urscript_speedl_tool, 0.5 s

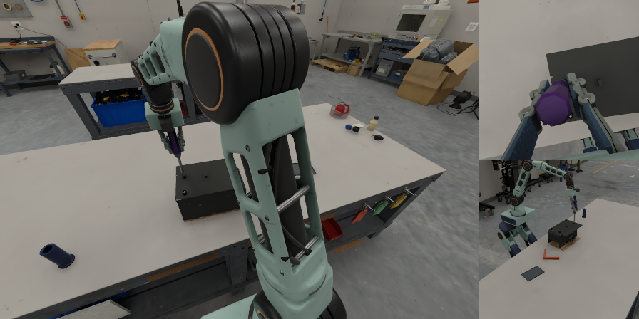R -233 386 528, -9 96 25, 95 0 32, 27. Base. Camera 691, 0 65 76, 100 0 0

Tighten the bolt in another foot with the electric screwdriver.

speedl(in_tool([-0.014, 0.003, 0.010, 0.00, 0.00, 0.00]), a=5)
rq_move(254)
set_base([0.000, 0.000, 0.000])
